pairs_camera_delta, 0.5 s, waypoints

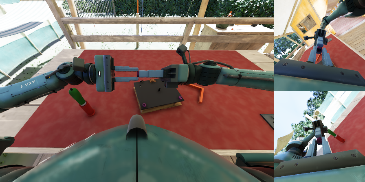R 18 -56 300, -100 0 0, 0 -14 99, 18. L -7 -55 300, 100 0 0, 0 99 14, 19. Base. Head 0 50. Camera 484, 0 -64 -77

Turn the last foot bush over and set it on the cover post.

R: position x=+0 y=+0 z=+0 grip=+11 | L: position x=+0 y=+0 z=+0 grip=-19 | base forward=+0 left=+0 turn_left=+0.0 | head pan=+0.0 tilt=-0.1
